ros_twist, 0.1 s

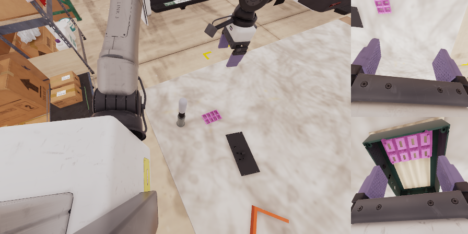R 524 -387 843, 0 1 -100, 45 89 1, 90. L 411 432 1082, 0 -1 -100, 0 100 -1, 94. Base. Camera 167 60 1377, 5 42 -91, 99 -12 0

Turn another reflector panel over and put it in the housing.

right_twist: {linear: {x: -0.001, y: -0.001, z: 0.052}, angular: {x: 0.00, y: 0.00, z: 0.00}}
right_gripper: {position: 0.090}
left_twist: {linear: {x: 0.000, y: 0.000, z: 0.000}, angular: {x: 0.00, y: 0.00, z: 0.00}}
left_gripper: {position: 0.094}
cmd_vel: {linear: {x: 0.000, y: 0.000}, angular: {z: 0.00}}
